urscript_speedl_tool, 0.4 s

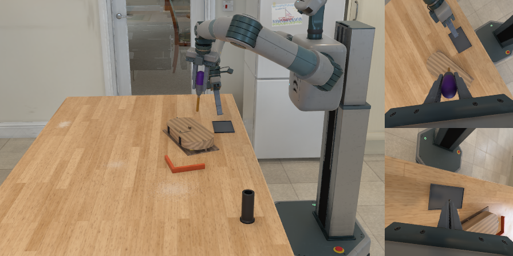R 125 734 2094, 14 90 -41, 0 -41 -91, 2. L 26 553 1916, -8 98 20, 94 14 -32, 34. Base. Camera 1562, 0 36 93, 100 1 0

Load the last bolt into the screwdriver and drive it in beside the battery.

speedl(in_tool([0.006, 0.013, -0.024, -0.42, 0.41, 1.61]), a=5) # right
rq_move(249) # right
speedl(in_tool([0.176, 0.125, -0.012, 0.35, 0.30, 0.82]), a=5) # left
rq_move(198) # left
set_base([0.000, 0.000, 0.000])
